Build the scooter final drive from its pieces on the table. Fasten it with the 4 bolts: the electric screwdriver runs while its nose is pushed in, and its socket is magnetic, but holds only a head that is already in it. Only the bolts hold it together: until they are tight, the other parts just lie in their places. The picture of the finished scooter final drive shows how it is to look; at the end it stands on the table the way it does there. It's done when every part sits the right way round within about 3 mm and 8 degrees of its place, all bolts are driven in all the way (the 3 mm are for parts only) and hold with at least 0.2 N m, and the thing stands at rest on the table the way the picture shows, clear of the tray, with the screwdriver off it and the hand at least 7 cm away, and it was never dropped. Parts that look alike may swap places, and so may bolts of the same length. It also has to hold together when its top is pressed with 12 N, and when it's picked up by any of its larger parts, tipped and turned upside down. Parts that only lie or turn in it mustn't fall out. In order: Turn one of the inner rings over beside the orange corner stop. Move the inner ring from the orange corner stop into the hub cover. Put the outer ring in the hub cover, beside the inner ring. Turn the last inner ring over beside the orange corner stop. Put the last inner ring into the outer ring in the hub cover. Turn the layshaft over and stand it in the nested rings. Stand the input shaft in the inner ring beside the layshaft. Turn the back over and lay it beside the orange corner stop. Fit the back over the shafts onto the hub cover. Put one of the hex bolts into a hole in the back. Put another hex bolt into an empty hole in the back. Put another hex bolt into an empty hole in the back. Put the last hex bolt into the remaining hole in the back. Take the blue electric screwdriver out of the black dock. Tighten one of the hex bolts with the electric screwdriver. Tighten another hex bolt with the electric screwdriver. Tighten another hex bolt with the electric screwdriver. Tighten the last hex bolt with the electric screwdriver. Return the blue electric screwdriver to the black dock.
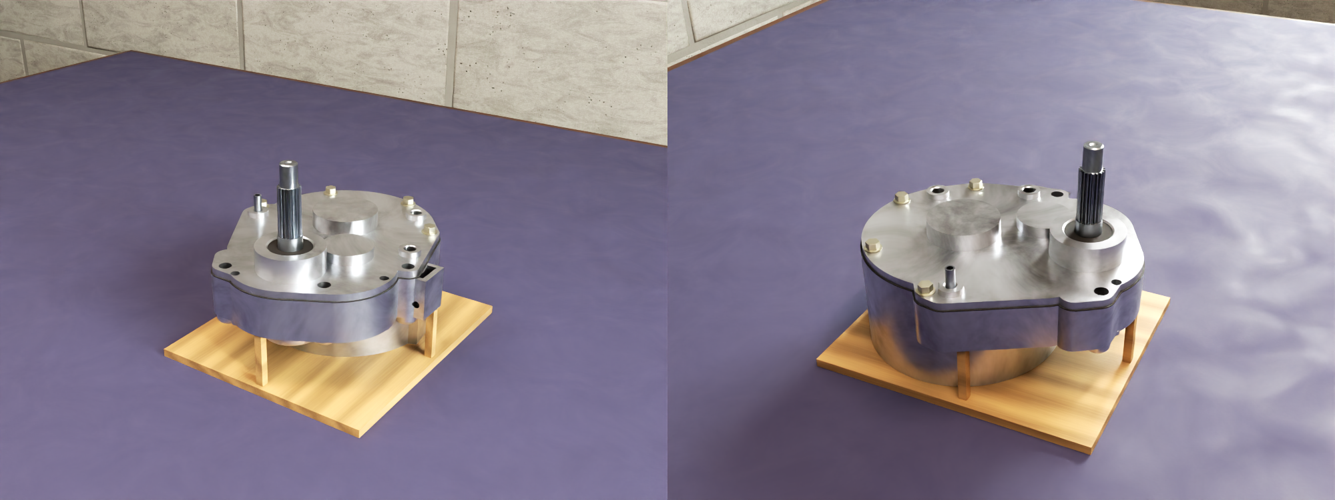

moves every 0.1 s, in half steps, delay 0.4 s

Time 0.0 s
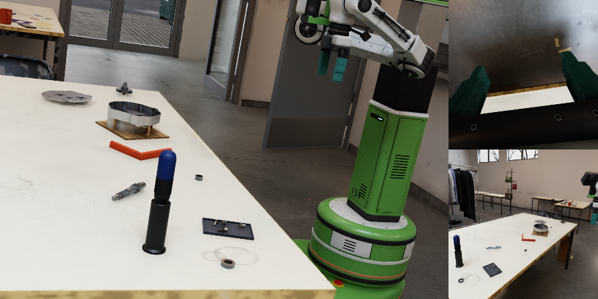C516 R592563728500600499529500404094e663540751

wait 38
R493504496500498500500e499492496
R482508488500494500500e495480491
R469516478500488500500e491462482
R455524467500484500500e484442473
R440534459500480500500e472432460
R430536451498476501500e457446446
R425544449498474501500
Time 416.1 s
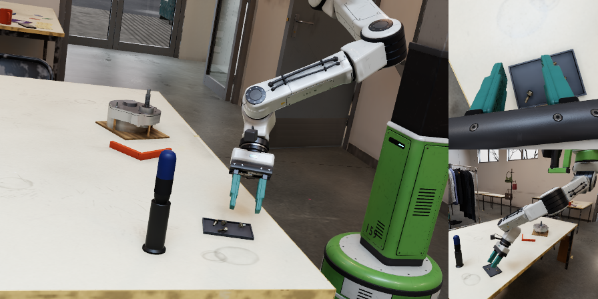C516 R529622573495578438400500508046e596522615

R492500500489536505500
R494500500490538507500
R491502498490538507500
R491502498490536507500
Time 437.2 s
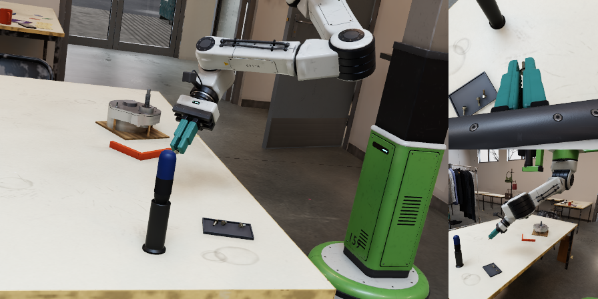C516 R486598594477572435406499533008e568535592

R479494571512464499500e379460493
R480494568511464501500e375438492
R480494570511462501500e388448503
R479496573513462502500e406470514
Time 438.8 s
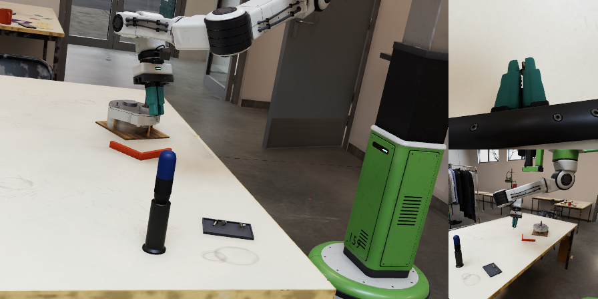C516 R469595653525591468423499436008e504529606

R474502576507464510500
R471500573508464512500
R472502570506464513500
R472500570504464513500
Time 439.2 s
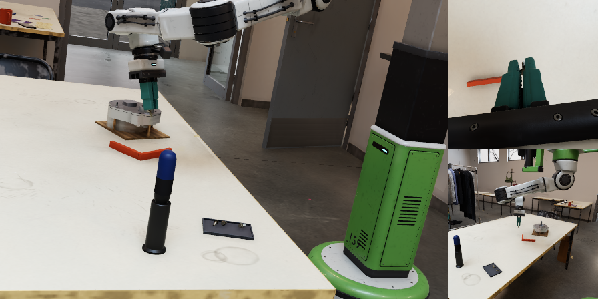C516 R464596668525595481443499418008e495527612

R471500573503464512500e476514538
R468500571504464513500
R468502571502464514500
R473504572501464512500
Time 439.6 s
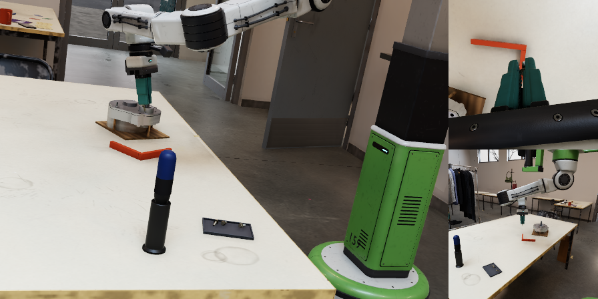C516 R458596683521597491467499406008e491532619

R473502572501464512500
R472502570499464513500e473506549
R472502570498464513500
R472504568498464513500
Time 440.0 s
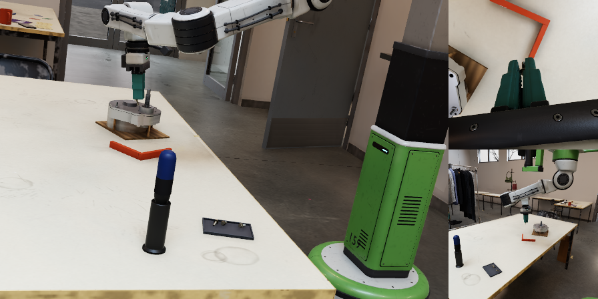C516 R452596698514599498492499400008e485535628

R474506568498464513500
R474506568496464514500e474498563
R474506570496464514500
R472506568495464512500
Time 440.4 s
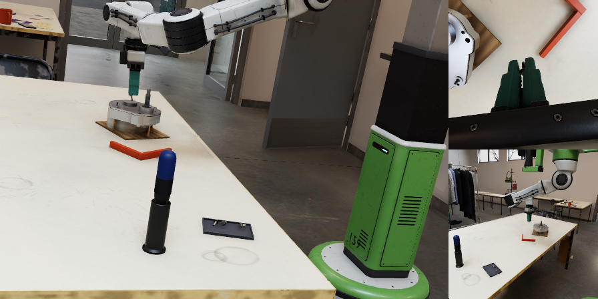C516 R445597715504600500522499402008e478537642

R471508566495464512500
R473510566493464512500
R476512567493464510500e483490586
R474512568493464510500
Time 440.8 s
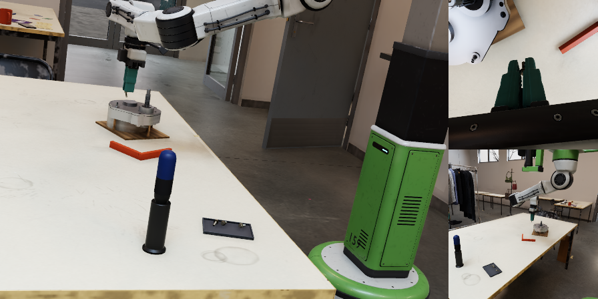C516 R440599729495600497547499412008e473537656

R471512565491464511500
R473516564490466509500
R475518565490466509500
R477518559491468507500
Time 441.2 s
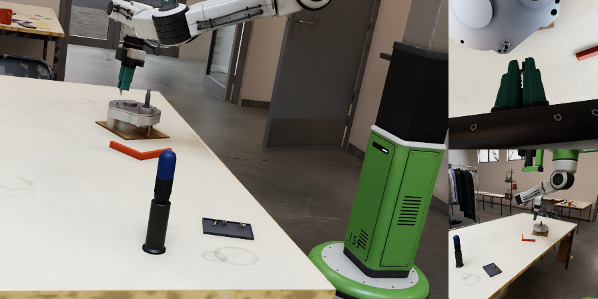C516 R434601743490599490568500427008e470536674

R483516549493472506500
R485512535495480504500
R490508524497488503500
R495504510499494502500
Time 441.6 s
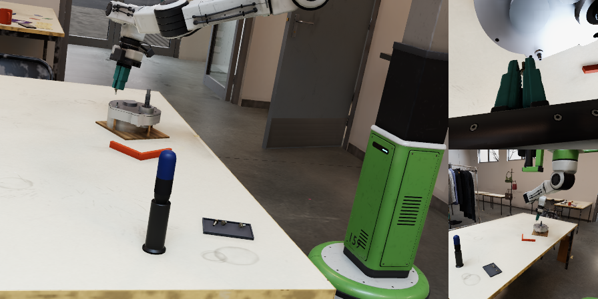C516 R428605757487597480585500447008e471534697

hold
hold
hold
hold
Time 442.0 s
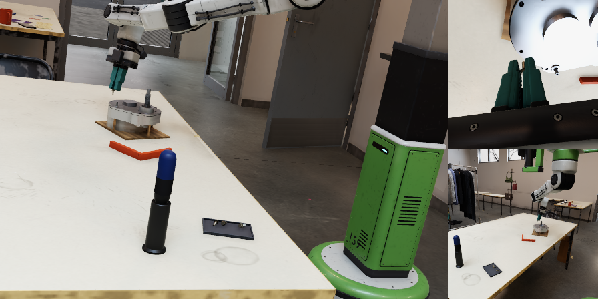C516 R426607763489596475591500458008e474532709

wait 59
R501500502
hold
R500502500
R500504500
R502508499
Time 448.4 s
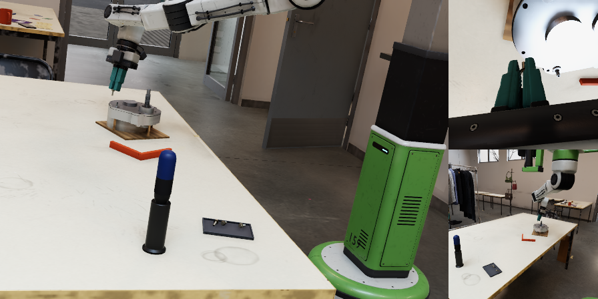C516 R425607763488596475591501459008e474532708

R502508499
R500510500
R500510500
R502510501
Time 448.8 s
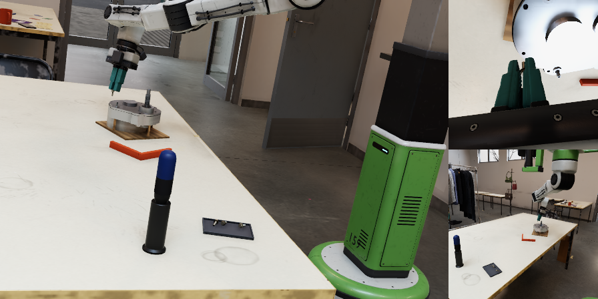C516 R425608763488596475591501459008e474532709

R500510500
R500510500
R499508498
R500506500
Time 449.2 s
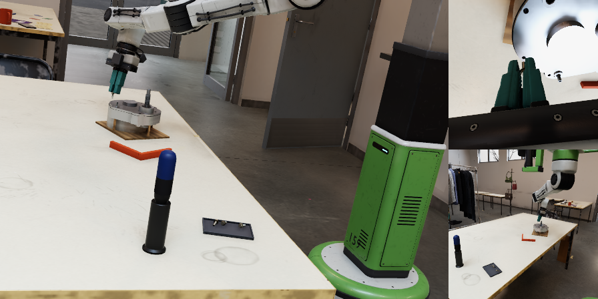C516 R426610763488596475591500459008e475533710

R500504500
R500504500
R502506499
R502508499
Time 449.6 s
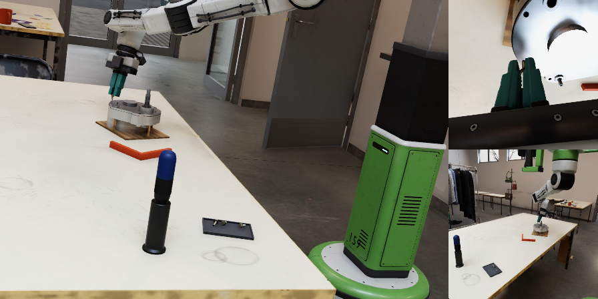C516 R426612763488596475591501459008e476534710

R500500500
hold
hold
hold
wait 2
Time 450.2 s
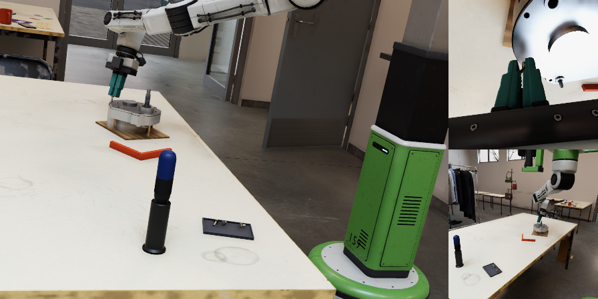C516 R425613763488596475591501459008e476534711

hold
R502498499
R503498497
R503500497
R500500500
R499500504
R499500502
R498500499
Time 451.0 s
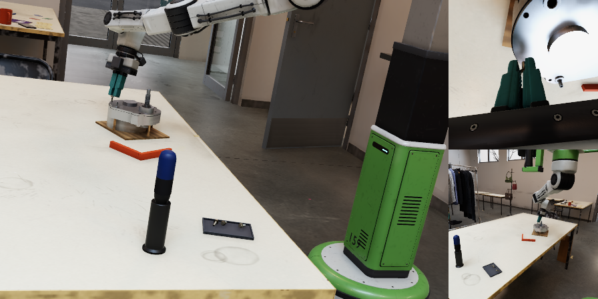C516 R426612763488596475591501459008e475534710

R499502496
hold
R503502497
R504502499
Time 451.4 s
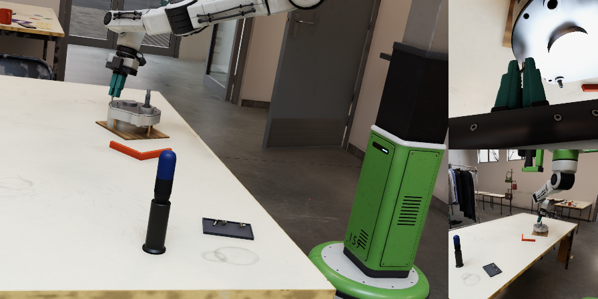C516 R426613763488596475591501459008e476534711

R502500501
hold
R501500502
hold
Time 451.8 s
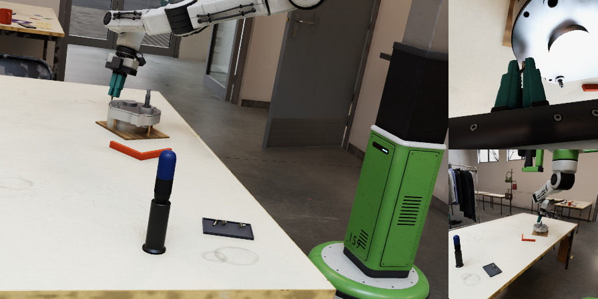C516 R426613763488596475591501459008e476534710

hold
hold
hold
hold
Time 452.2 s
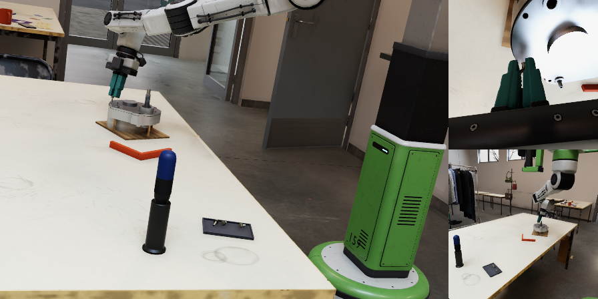C516 R426613763488596475591501459008e476534710

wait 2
R500500500
hold
R500502500
R500504500
R500504500
R500502500
R500502500
R500502500
R500502500
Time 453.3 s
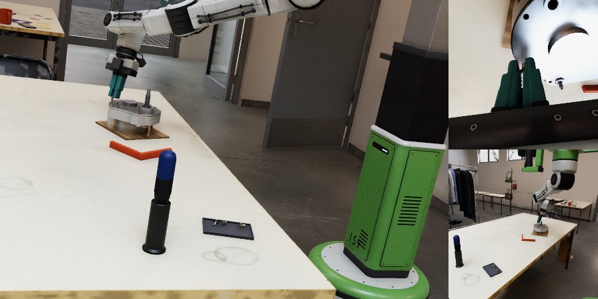C516 R426614763488596475591500459008e476534711

hold
hold
R500500500
hold
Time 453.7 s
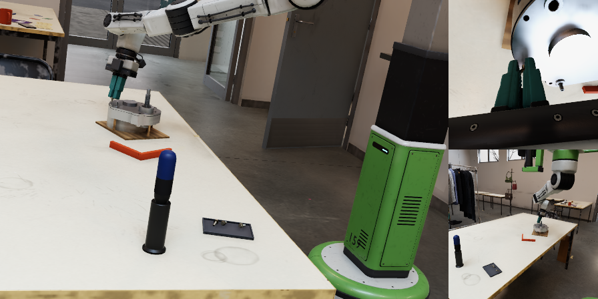C516 R426614763488596475591500459008e476534711

hold
hold
R500498500500500500506
hold
hold
R500500500
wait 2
R500498500
R500494500
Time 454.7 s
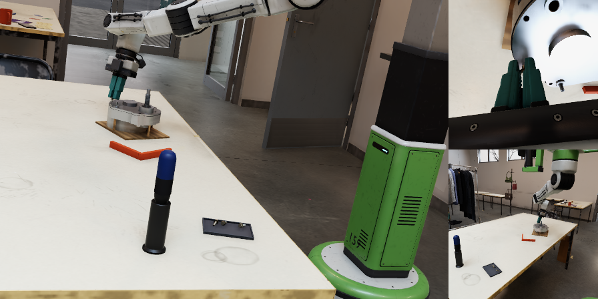C516 R426614763488596475591500459014e476535711

R500486500
R502478501
R503472503500500500526
R504468505
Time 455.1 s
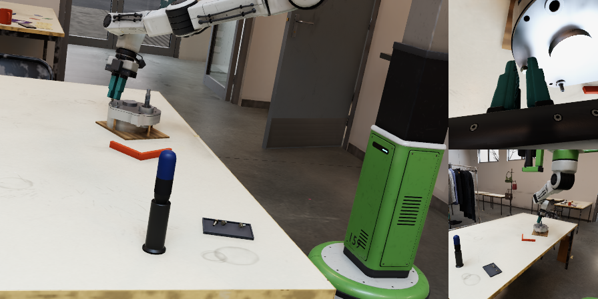C516 R426614763488596475591500459014e476534711

R501470504
R501474504
R501482504
hold
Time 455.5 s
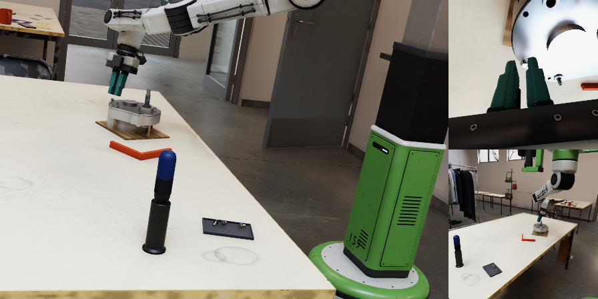C516 R426610764488596475591501459014e475533710

hold
hold
hold
R500498500
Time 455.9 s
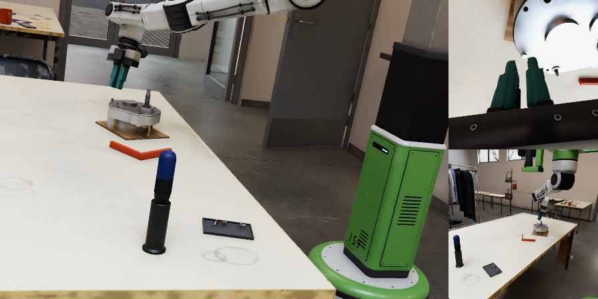C516 R426605765488596475591501459014e474532709

hold
hold
hold
hold
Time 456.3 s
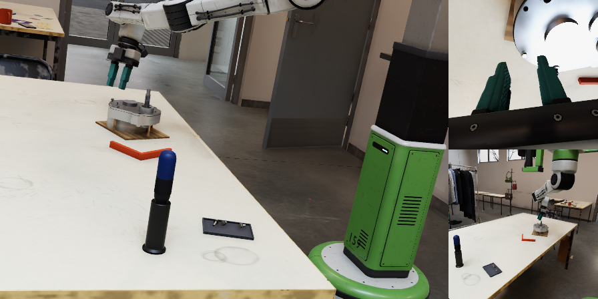C516 R426605765488596475591501459040e474532709

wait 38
R502500499500500500506
R505500495500504500500
R510498485502508499500
R517496472505514496500
R521496459509520493500
R529498448510528493500e487524398
R535498440512532492500
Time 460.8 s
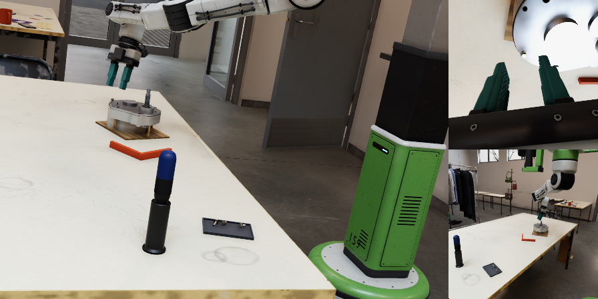C516 R426605764488596475591501458040e474532708

R538496435512534490500
R539496433511534488500
R539496433511536487500e513518401
R538500431511536487500
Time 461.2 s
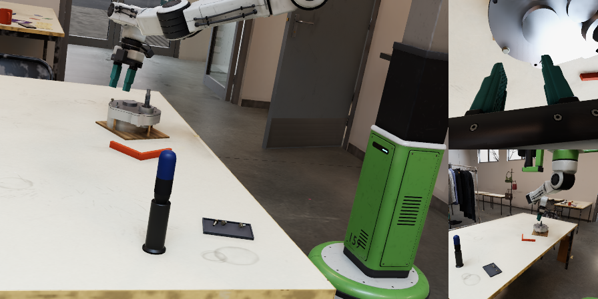C516 R431605756488598482584500445046e471537692

R537500431509534487500
R538500431508534485500
R540498430508536485500e528506421
R540496428506534486500
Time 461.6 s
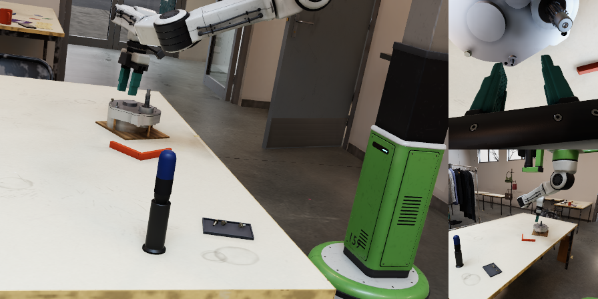C516 R440604741493600494565501424046e474543664

R542494430504534484500
R543496432504534484500
R540498430504536484500
R540500428503536482500e527494442
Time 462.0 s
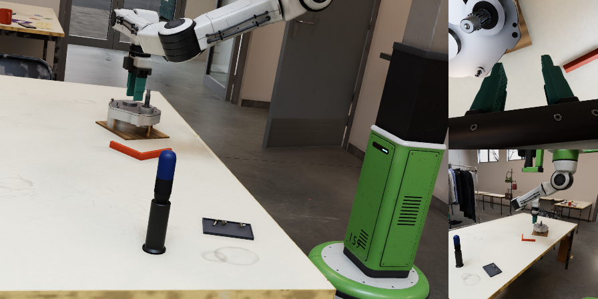C516 R447604728501600501547501412046e478545651

R539498426501534483500
R539496424501534483500
R541496424499534484500
R541498424499534484500e525482456
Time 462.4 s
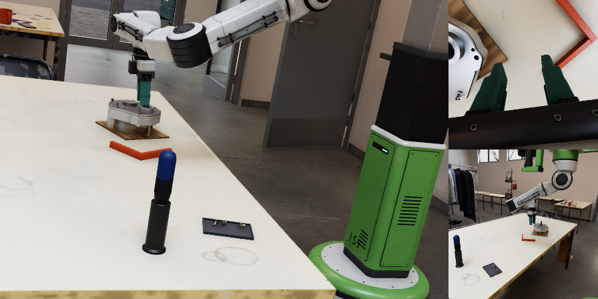C516 R456603714511599503523500403046e485546638

R539500426498534484500
R539500426498536484500e514466461
R541498426496536485500e507452460
R541496424494534485500
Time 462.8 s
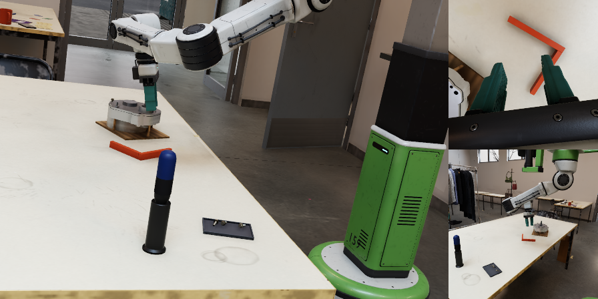C516 R464603698523597499498500400046e491544626

R541498426493534483500e510460468
R539498426493534483500e502446470
R537498425492534486500
R535496426492534486500e507458475
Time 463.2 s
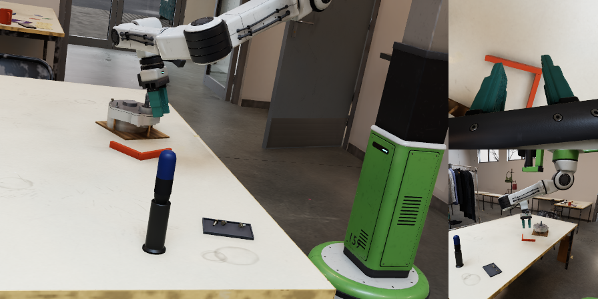C516 R473603680533594489470499405046e496535615

R535498426492534486500
R534498424490536488500
R535500426488536489500
R533502426488534489500
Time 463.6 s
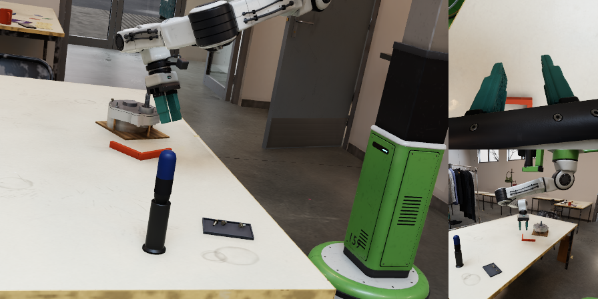C516 R482603665539589475447499415046e497526609

R533504426487534489500e508468485
R532506424487534491500
R532506424487536491500
R532506424485534492500
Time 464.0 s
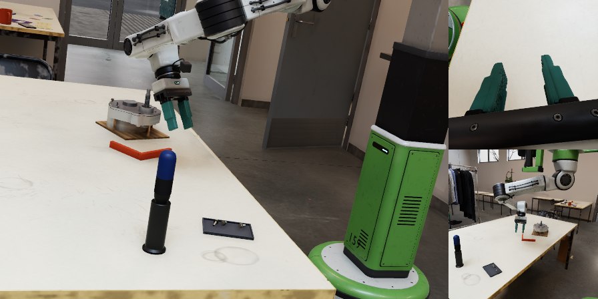C516 R488602651538584461429499429046e500521606

R531506425485534492500
R531510427486534494500
R533512426484536496500e517488487
R533514426484536496500
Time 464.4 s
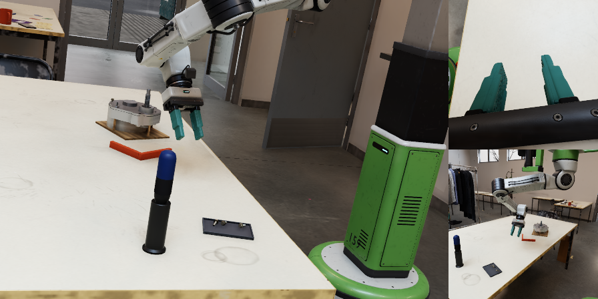C516 R495604635532577445414499449046e502515602

R531516427484534496500
R532520429485534498500e516500491
R530526429485534498500e562528470
R530530429485536500500e623556448
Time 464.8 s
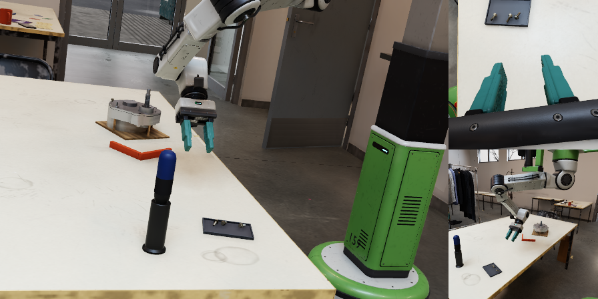C516 R502606617517568429403499476046e506510599

R530536431486534502500e674572446
R527540436484532502500e704574463
R523540441484528502500e707572489
R520540446487526504500e697566512
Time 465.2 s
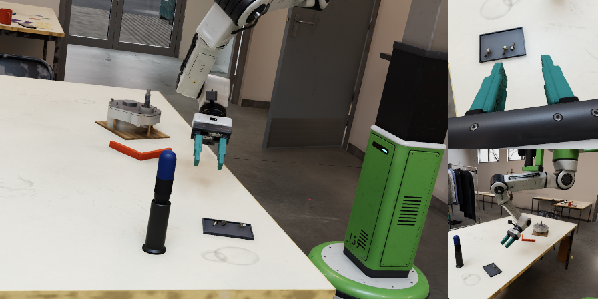C516 R507610604502560420400500497046e512512596

R515532458491522505500e656548522
R512522470495516504500e609532525
R506512484496510501500e559518518
R502504493
